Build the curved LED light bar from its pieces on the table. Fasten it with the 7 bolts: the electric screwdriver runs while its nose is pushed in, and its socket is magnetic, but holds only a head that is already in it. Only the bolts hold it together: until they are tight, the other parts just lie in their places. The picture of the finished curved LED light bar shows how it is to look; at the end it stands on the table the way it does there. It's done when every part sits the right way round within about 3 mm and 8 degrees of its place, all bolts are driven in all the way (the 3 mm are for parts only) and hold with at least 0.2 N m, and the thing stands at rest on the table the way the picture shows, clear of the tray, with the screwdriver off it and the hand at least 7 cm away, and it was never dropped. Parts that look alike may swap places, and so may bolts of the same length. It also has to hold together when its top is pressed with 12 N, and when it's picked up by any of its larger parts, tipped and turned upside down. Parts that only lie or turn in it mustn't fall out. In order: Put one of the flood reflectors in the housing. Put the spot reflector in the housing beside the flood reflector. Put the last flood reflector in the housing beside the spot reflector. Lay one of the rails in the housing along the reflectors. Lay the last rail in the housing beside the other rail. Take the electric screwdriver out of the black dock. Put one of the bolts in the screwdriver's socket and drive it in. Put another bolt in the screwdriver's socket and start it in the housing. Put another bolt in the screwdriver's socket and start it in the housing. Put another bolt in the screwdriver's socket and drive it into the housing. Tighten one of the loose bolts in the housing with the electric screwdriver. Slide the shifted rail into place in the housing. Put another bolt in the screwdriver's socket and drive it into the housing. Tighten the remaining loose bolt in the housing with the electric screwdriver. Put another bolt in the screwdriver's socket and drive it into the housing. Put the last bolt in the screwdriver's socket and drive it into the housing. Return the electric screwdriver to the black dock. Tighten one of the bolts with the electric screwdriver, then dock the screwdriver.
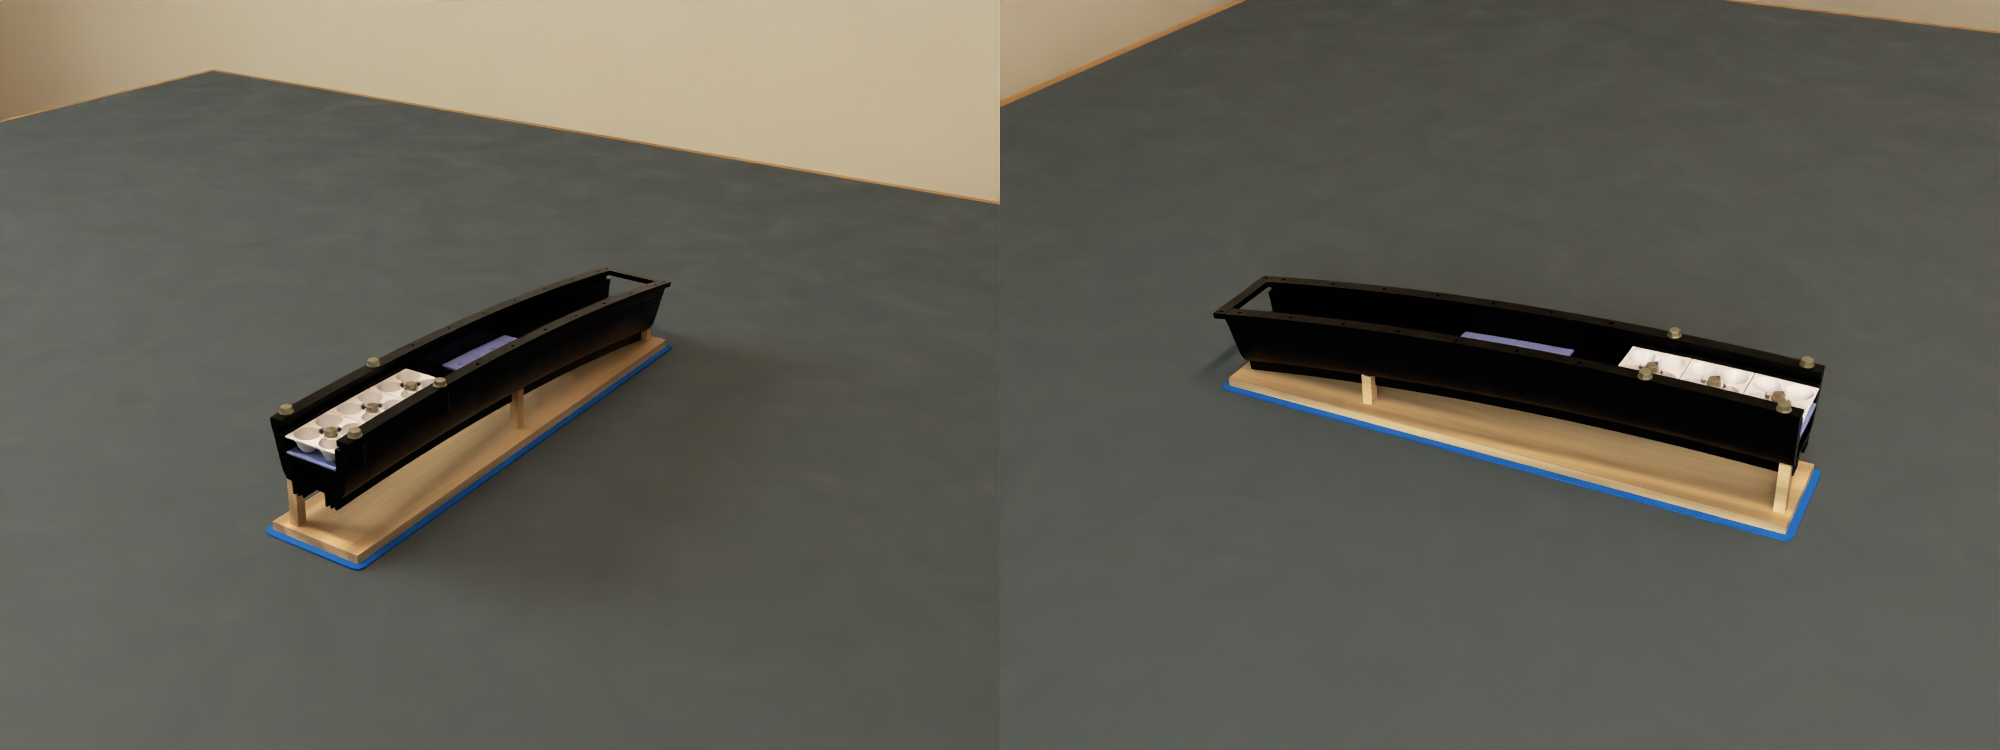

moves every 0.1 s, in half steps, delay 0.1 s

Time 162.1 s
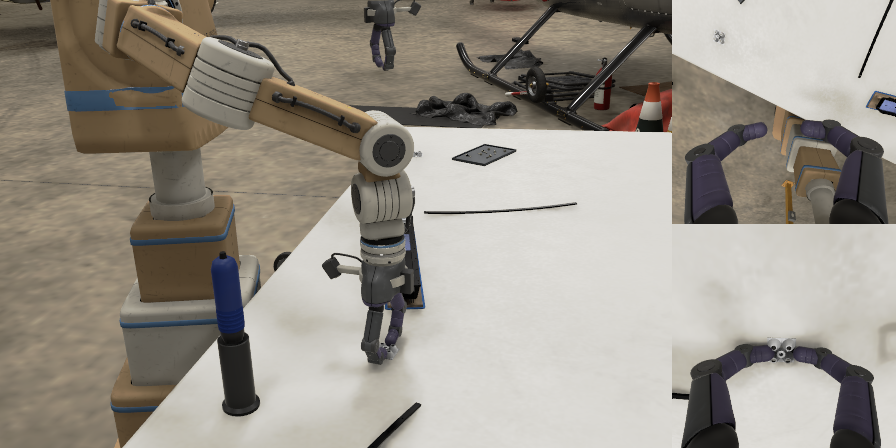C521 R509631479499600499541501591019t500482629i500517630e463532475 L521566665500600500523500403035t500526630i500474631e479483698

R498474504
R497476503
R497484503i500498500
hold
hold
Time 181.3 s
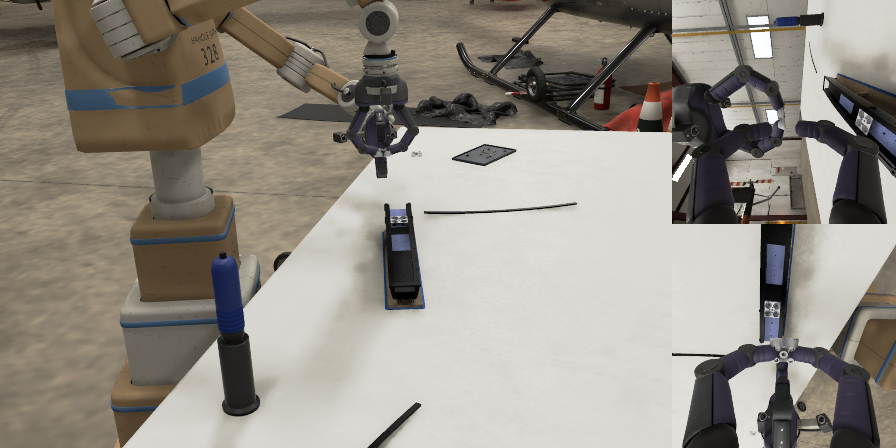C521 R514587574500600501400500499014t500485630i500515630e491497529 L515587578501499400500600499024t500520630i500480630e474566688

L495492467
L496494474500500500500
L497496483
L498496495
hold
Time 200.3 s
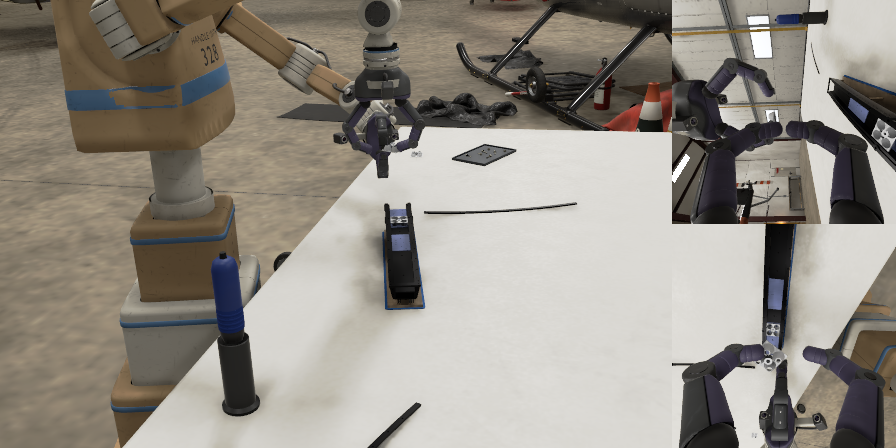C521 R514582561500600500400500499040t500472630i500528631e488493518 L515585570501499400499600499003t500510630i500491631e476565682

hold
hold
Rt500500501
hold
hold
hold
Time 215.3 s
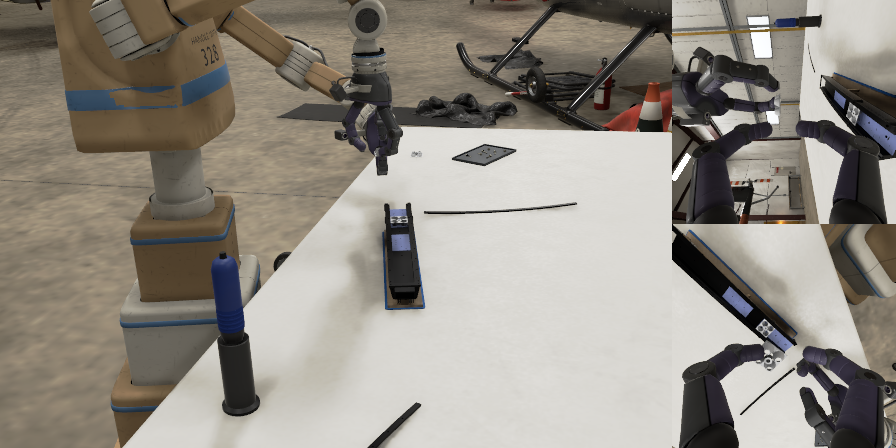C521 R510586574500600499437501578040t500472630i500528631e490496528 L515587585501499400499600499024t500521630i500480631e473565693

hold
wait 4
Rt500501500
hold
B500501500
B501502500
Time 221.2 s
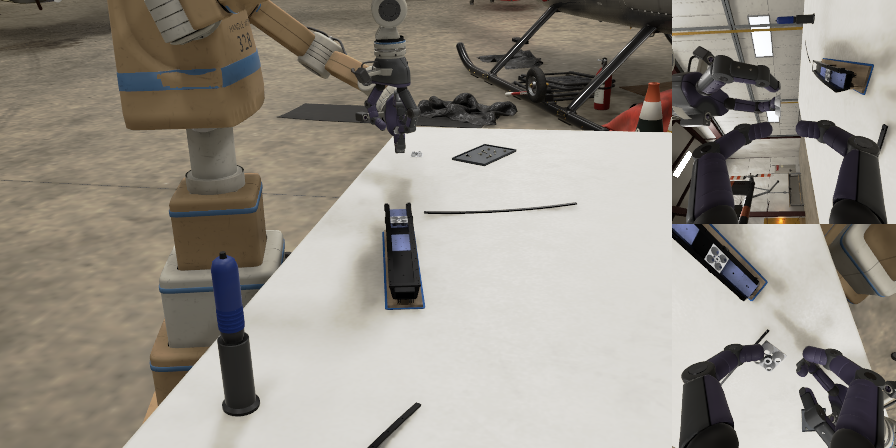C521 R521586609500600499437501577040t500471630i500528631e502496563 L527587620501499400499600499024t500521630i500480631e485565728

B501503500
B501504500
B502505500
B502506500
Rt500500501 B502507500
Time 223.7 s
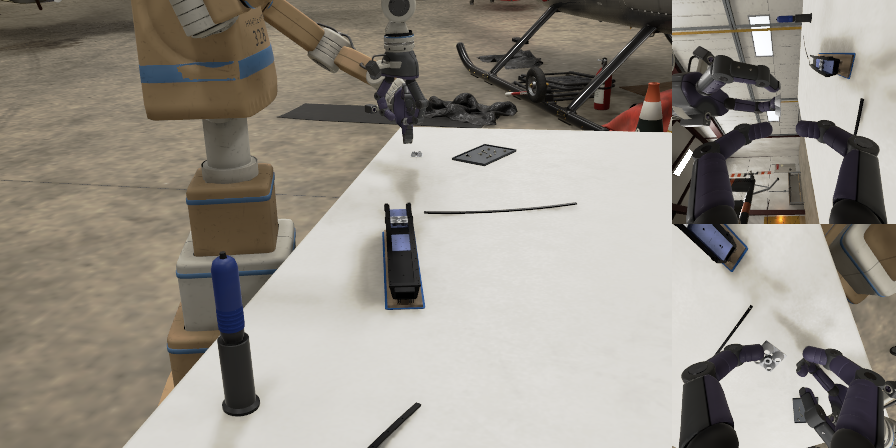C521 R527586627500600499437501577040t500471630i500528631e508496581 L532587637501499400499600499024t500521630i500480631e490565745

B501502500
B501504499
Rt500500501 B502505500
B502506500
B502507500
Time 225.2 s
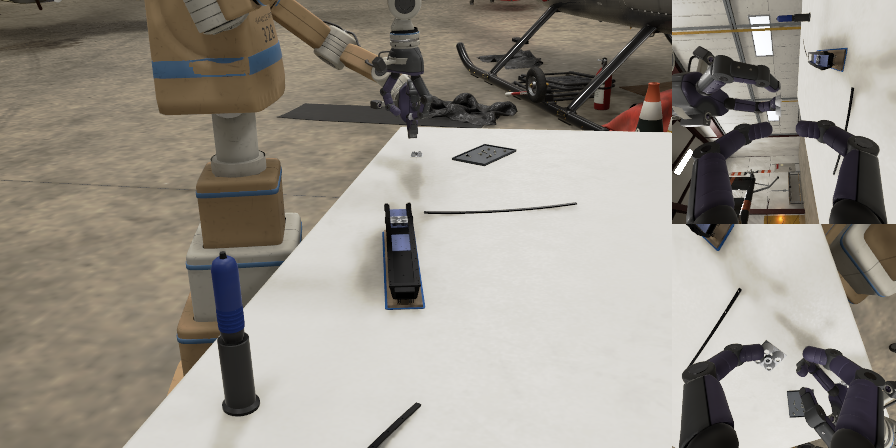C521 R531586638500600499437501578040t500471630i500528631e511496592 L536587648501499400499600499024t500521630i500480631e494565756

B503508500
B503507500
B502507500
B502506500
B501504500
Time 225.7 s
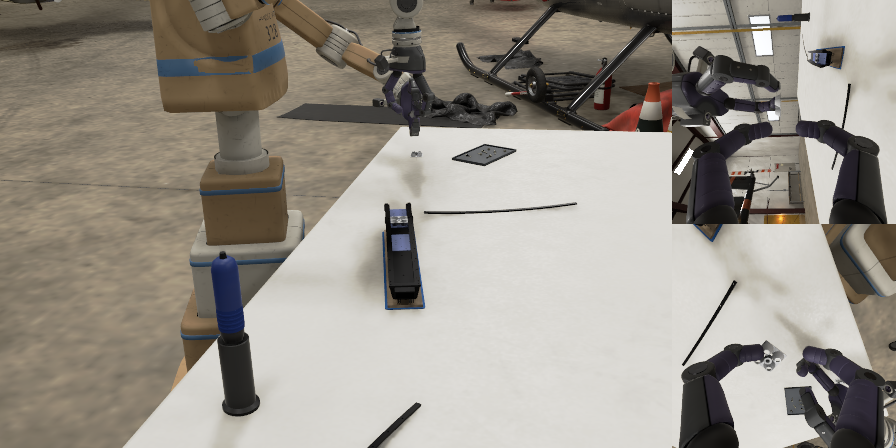C521 R532586642500600499437501578040t500471630i500528631e513496596 L538587653501499400499600499024t500521630i500480631e496565761

hold
B500501500
hold
hold
hold
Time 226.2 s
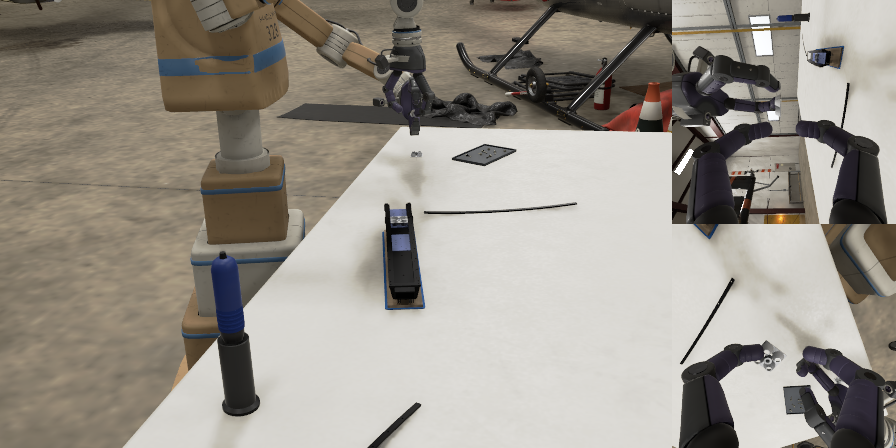C521 R532586643500600499437501578040t500471630i500528631e513496597 L538587654501499400499600499024t500521630i500480631e496565762

hold
hold
Rt500501501
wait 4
Rt500499500
hold
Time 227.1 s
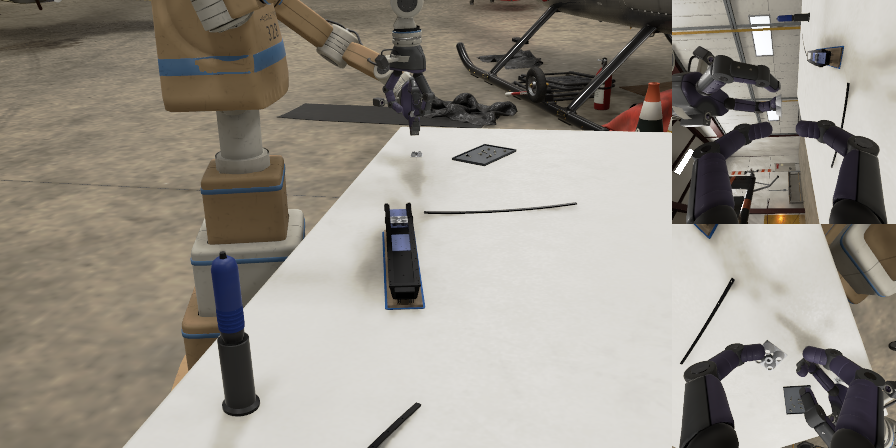C521 R532586643500600499437501578039t500472631i500528631e513496597 L538587654501499400499600499024t500521630i500480631e496565762

hold
R498500499t500500499 L496502498
R496512498t500500499 L495516491
R495526498 L495532482
R495534498 L494542480
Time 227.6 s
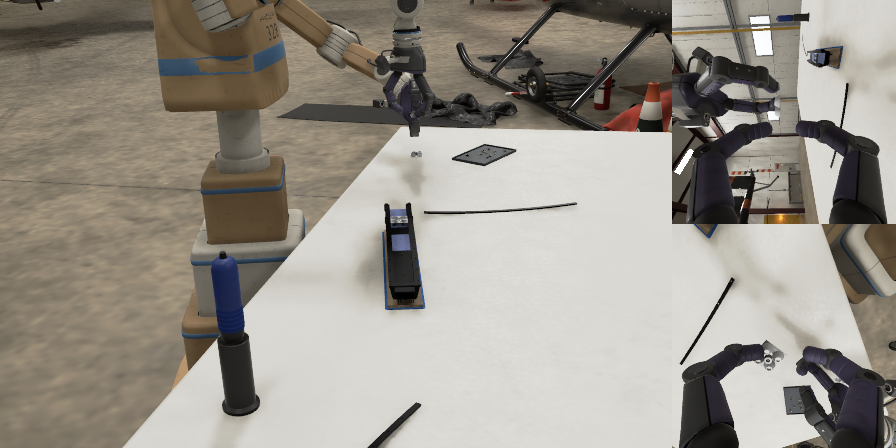C521 R532587643500600499437501578040t500471630i500528631e513497597 L538589653501499400499600499024t500521630i500480631e496566761

R496534498 L493540481
R496534498 L494522489
R495532498
R495518498
hold
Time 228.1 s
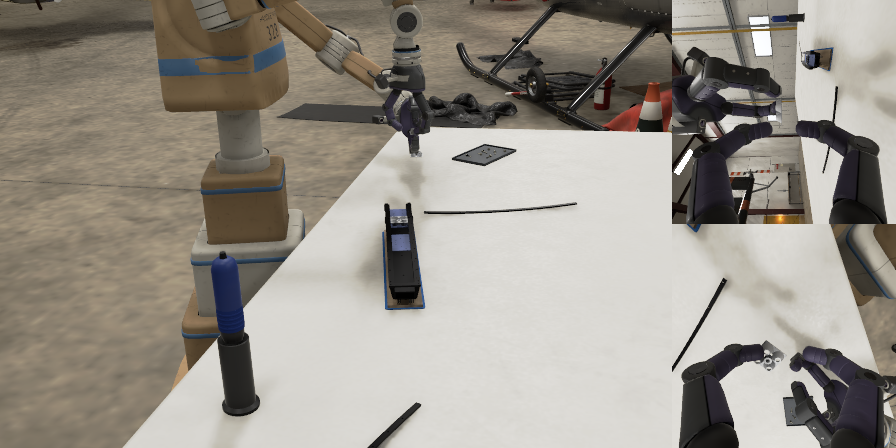C521 R532597642500600499437501577040t500471630i500528631e515503597 L537597649501499400499600499024t500521630i500480631e495568755

R498498499
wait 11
Rt500500501
hold
hold
hold
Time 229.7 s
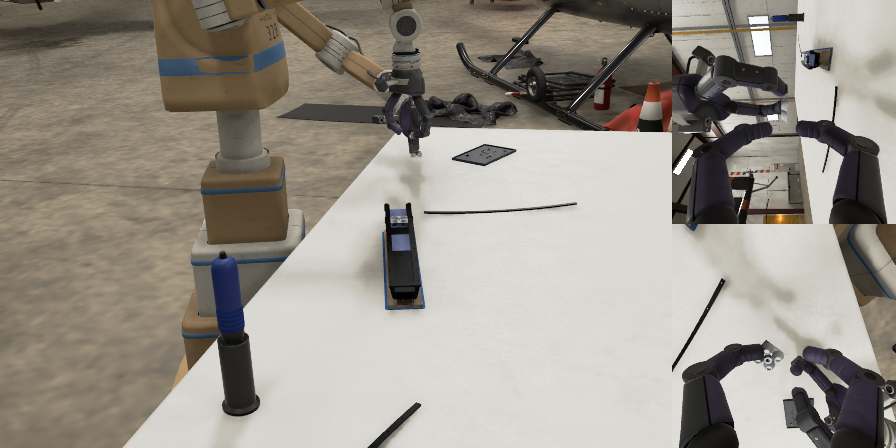C521 R532598642500600499437501578040t500471631i500528631e515503597 L537597649501499400499600499024t500521630i500480631e495568755

hold
hold
hold
Rt500500499
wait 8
Rt500501500
hold
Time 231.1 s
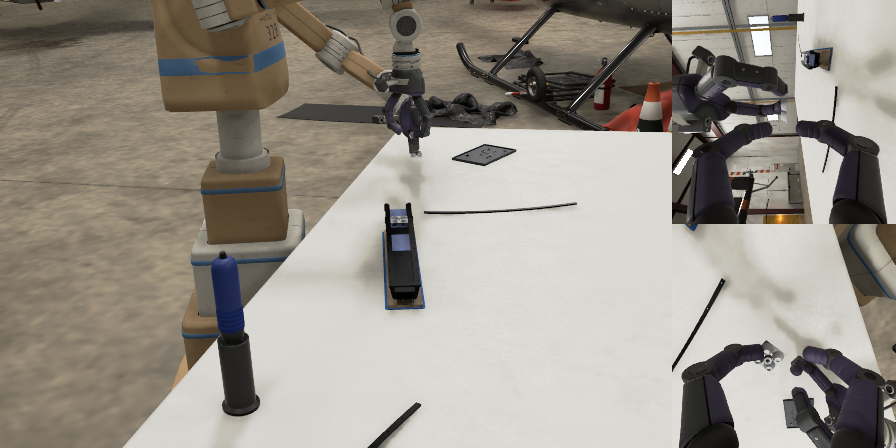C521 R532598642500600499437501578040t500471630i500528631e515503597 L537597649501499400499600499024t500521630i500480631e495568755

hold
hold
hold
Rt500499500
hold
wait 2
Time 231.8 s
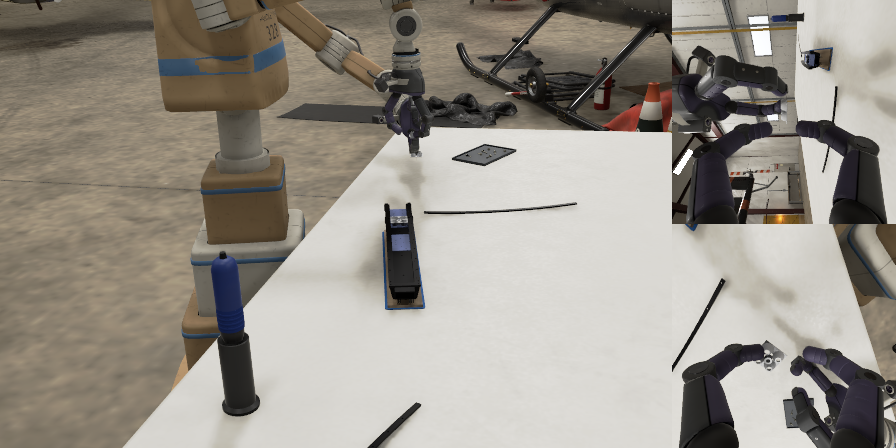C521 R532598642500600499437501578040t500471630i500528631e515503597 L537597649501499400499600499024t500521630i500480631e495568755

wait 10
Rt500501501
hold
Rt500501500
hold
hold
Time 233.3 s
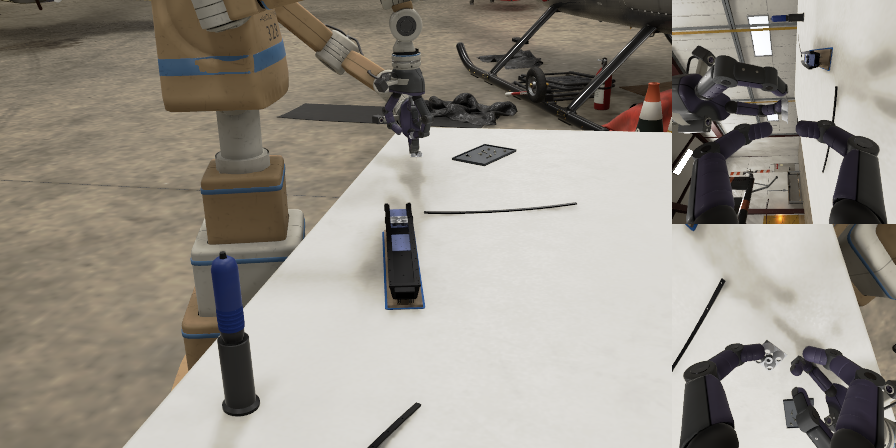C521 R532598642500600499437501578039t500472631i500528631e515503597 L537597649501499400499600499024t500521630i500480631e495568755

Rt500499500
hold
hold
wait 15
Rt500500499
hold
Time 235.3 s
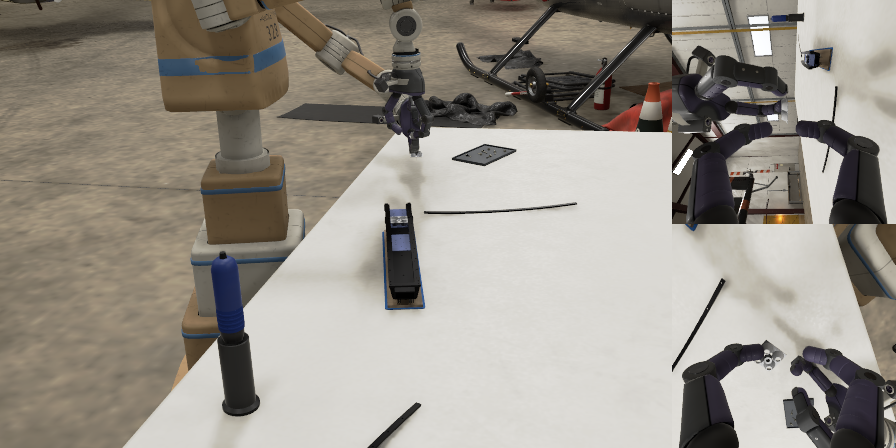C521 R532598642500600499437501578040t500471631i500528631e515503597 L537597649501499400499600499024t500521630i500480631e495568755

hold
hold
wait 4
Rt500500501
hold
hold
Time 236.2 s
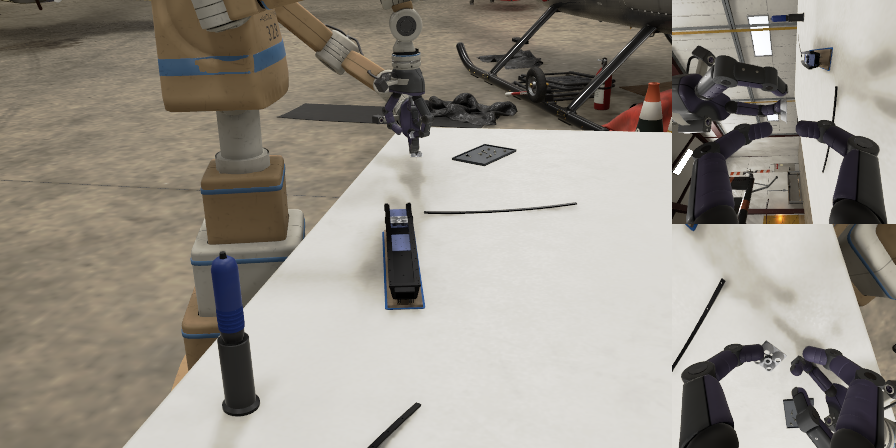C521 R532598642500600499437501578040t500471630i500528631e515503597 L537597649501499400499600499024t500521630i500480631e495568755

hold
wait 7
Rt500500499
hold
hold
hold
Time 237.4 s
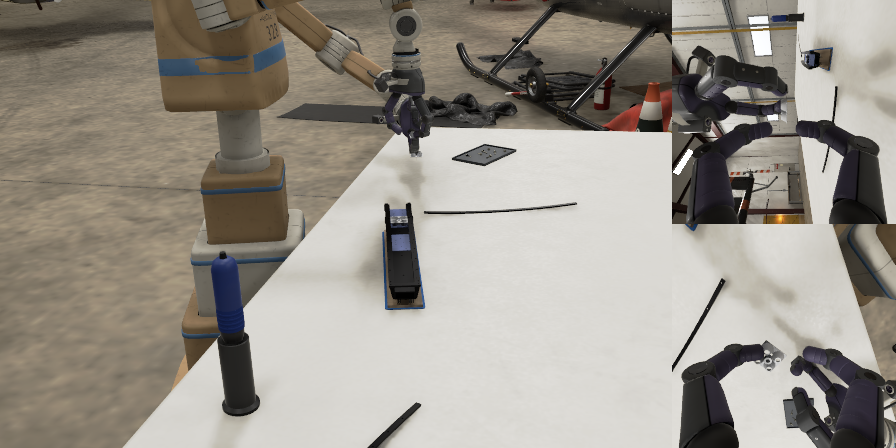C521 R532598642500600499437501578040t500471630i500528631e515503597 L537597649501499400499600499024t500521630i500480631e495568755

hold
hold
hold
hold
hold
hold
hold
Rt500500501
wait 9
Rt500501499
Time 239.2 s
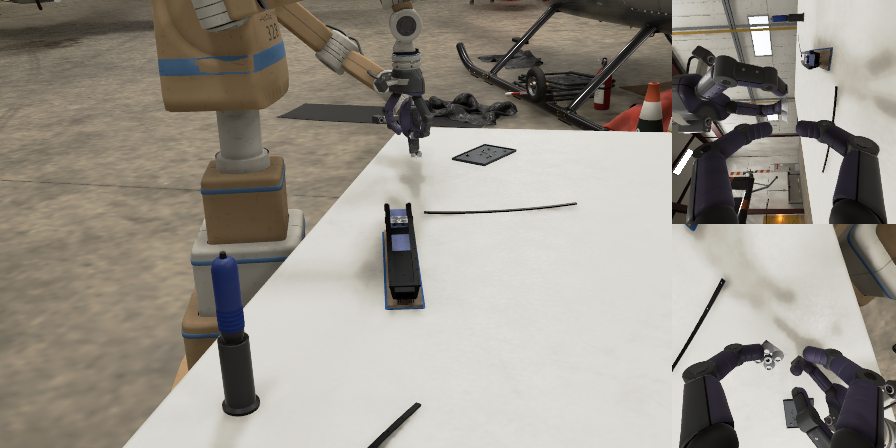C521 R532598642500600499437501578040t500471631i500528631e515503597 L537597649501499400499600499024t500521630i500480631e495568755

hold
hold
hold
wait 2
Rt500499500
hold
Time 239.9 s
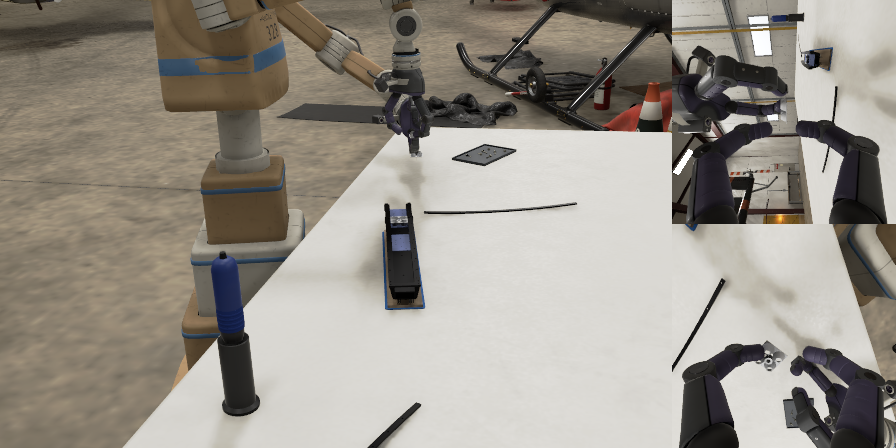C521 R532598642500600499437501578039t500472630i500528631e515503597 L537597649501499400499600499024t500521630i500480631e495568755

hold
hold
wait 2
L498498495
L498496481
Rt500500501 L497496468
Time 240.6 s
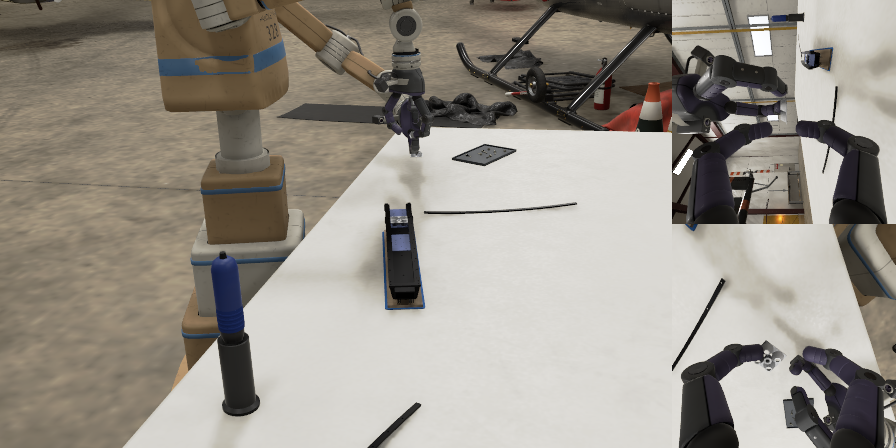C521 R532598642500600499437501578040t500471630i500528631e515503597 L537597649501499400499600499024t500521630i500480631e495568754

L497496463
L496496465
Rt500501500 L496496470
L496496474
L497496477
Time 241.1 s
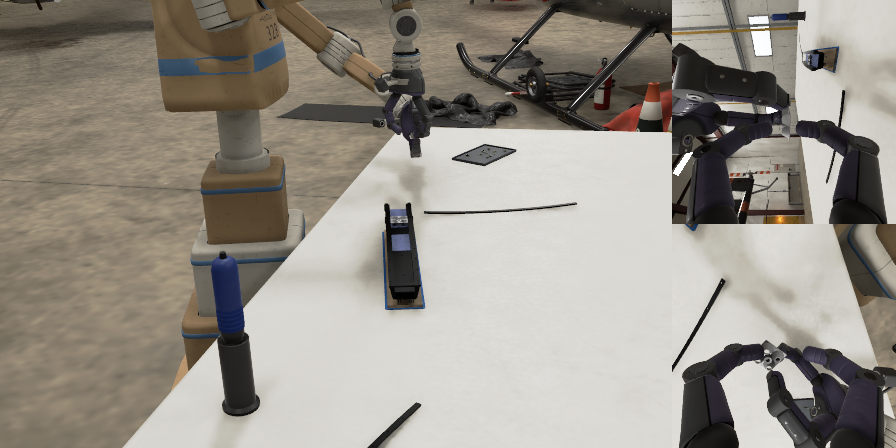C521 R532598642500600499437501578040t500471631i500528631e515503597 L537596640501499400499600499024t500521630i500480631e496569747

L498496481
hold
hold
L496496500
hold
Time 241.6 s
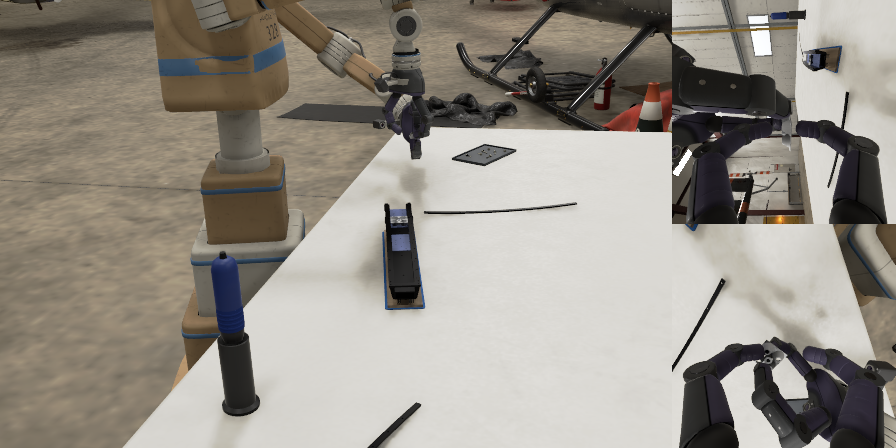C521 R532598642500600499437501578040t500472631i500528631e515503597 L537596637501499400499600499024t500521630i500480631e496568744

hold
Rt500500499
hold
hold
Rt500499500
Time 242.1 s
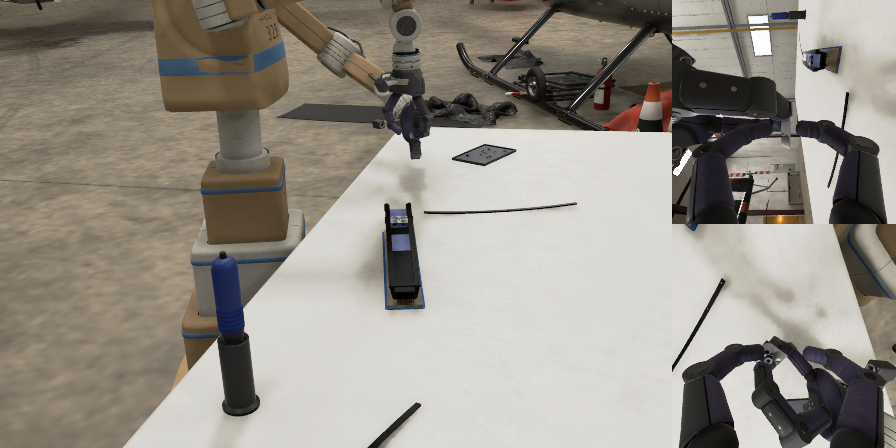C521 R532598642500600499437501578040t500472630i500528631e515503597 L536596637501499400499600499024t500521630i500480631e496568744

hold
L499496502
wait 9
Rt500501501 Lt500498500i500502499
Lt500496499i500505498
Lt500494497i500509496
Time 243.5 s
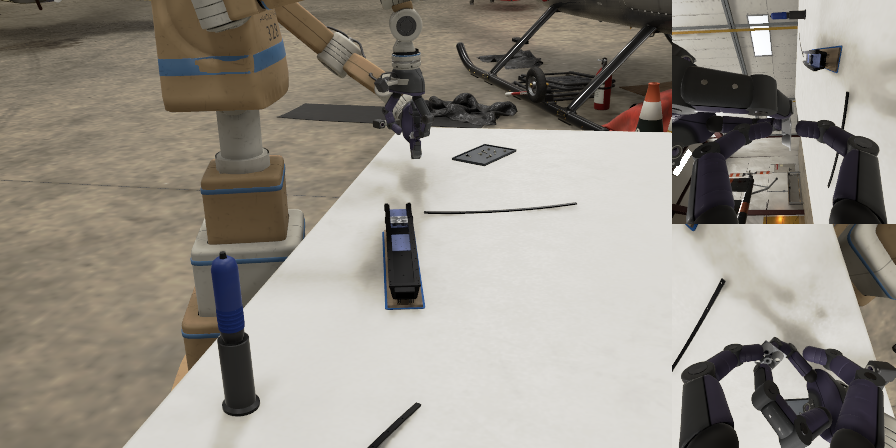C521 R532598642500600499437501578040t500471630i500528631e515503597 L537596637501499400499600499023t500520630i500480631e496568744

Lt500493497i500510495
Li500508497
Lt500496499i500505498
Lt500498500i500502501
Rt500499499 Lt500497500i500503500
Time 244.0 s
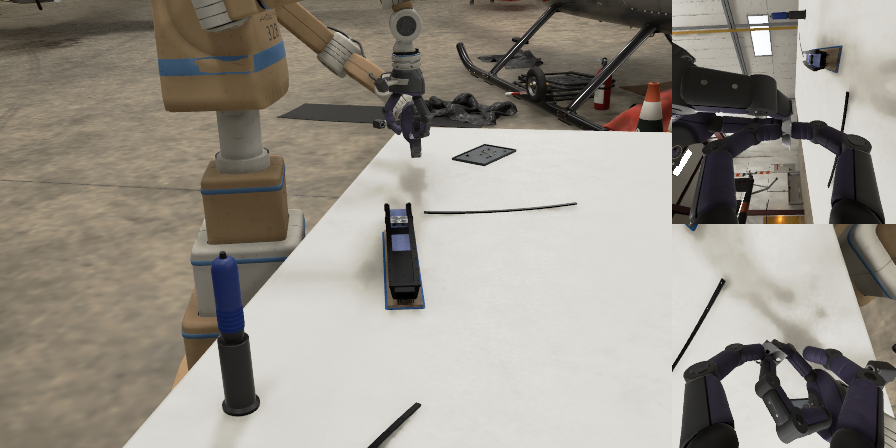C521 R532598642500600499437501578039t500472631i500528631e515503597 L537596637501499400499600499004t500512627i500491626e496568744

hold
Lt500495499i500507498
L497498501
Lt500495498i500508497
Lt500495498
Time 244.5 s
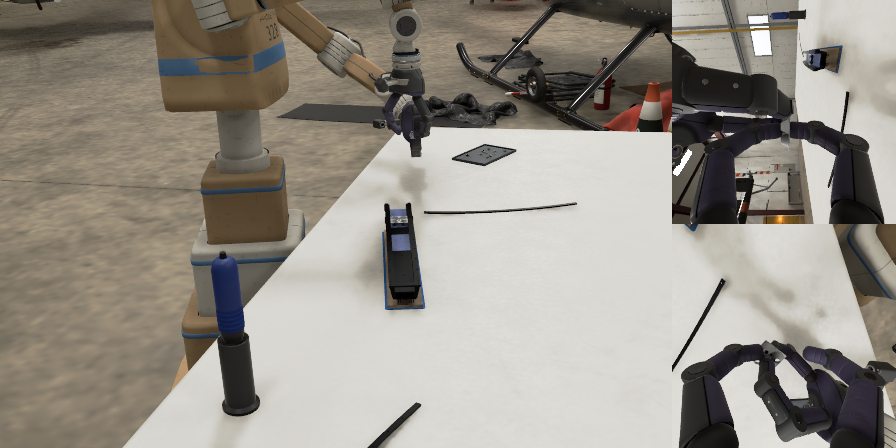C521 R532598642500600499437501578040t500471630i500528631e515503597 L537596637501499400499600499002t500510628i500491628e496568744

Lt500494498i500509496
hold
Li500509495
Rt500501500 L497496501
hold
hold
Rt500501500
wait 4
Li500510494
hold
Rt500501500
hold
hold
hold
Lt500495498
hold
hold
Rt500502499
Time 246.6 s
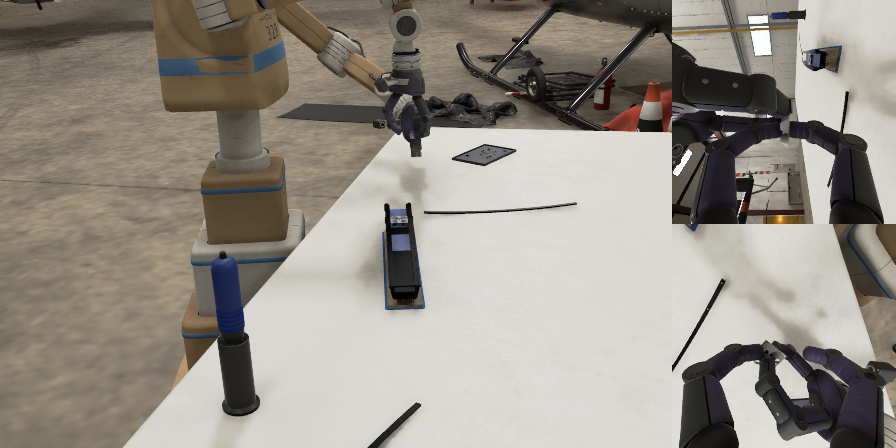C521 R532598642500600499437501578040t500471631i500528631e515503597 L537596637501499400499600499001t500510629i500491629e496568744

hold
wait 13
Li500510493
Lt500496498
hold
hold
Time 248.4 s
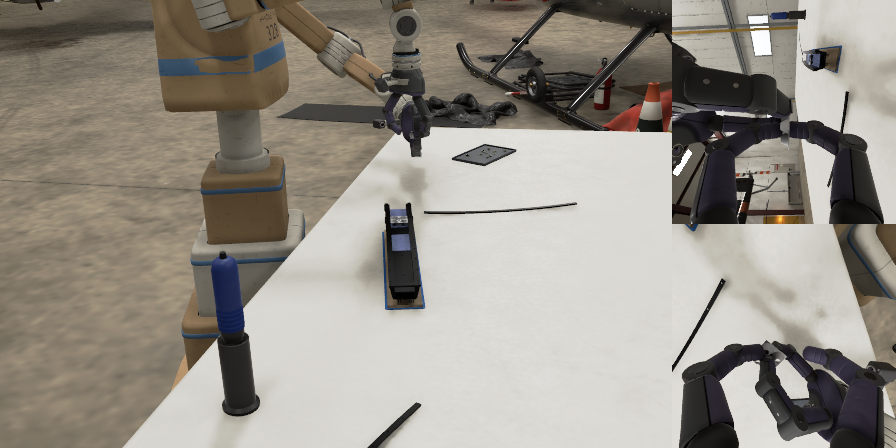C521 R532598642500600499437501578040t500471630i500528631e515503597 L537596637501499400499600499001t500510629i500491628e496568744

hold
R498498499
hold
Rt500501500
R498496499
hold
R498498499
R499498497
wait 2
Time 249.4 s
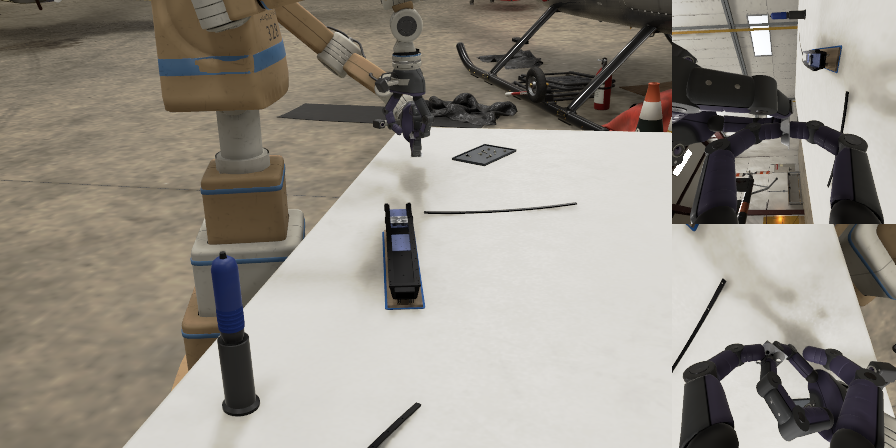C521 R532598642500600499437501578039t500473630i500528631e515503597 L537596637501499400499600499001t500510629i500492628e496568744

R496498498t500499500
R497498497
hold
Rt500498501
Rt500497501
R497498497
hold
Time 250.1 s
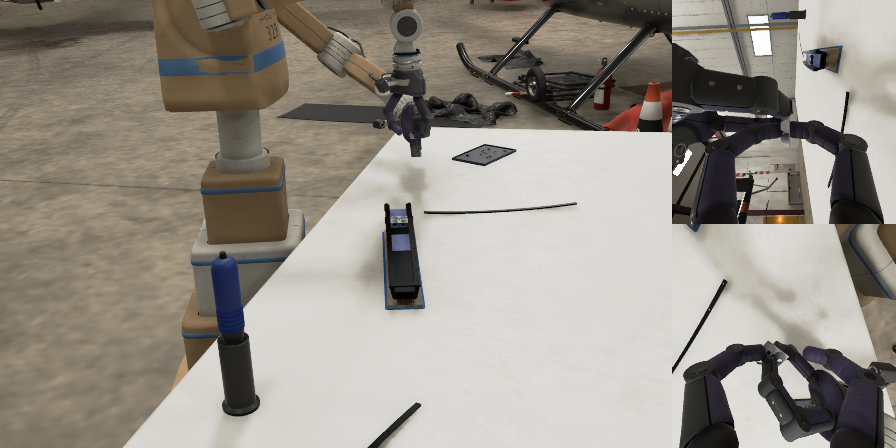C521 R532598641500600499437501577038t500473630i500528631e515503596 L537596637501499400499600499001t500510629i500492628e496568744

R495496496t500496501
hold
R498498499t500499500 Lt500496499i500510493
R498498499t500501500
Rt500502500
